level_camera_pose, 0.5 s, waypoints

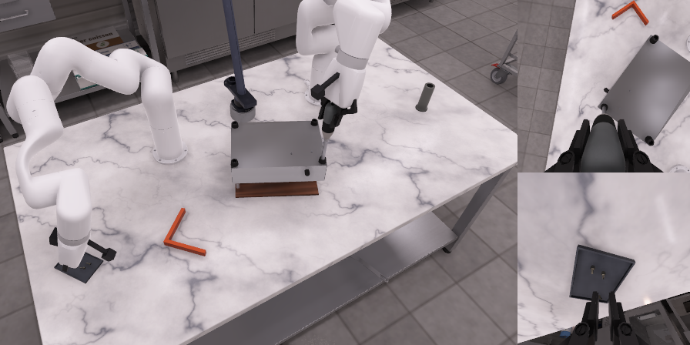R -511 990 557, -34 94 4, -12 0 -99, 13. L 194 709 833, -23 95 -19, -63 1 78, 36. Camera 1049, 0 75 66, 100 0 0
R372747389466594504488500401013 L549677458477595481437501578036

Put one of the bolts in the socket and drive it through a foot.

L549676458477596482437500578026
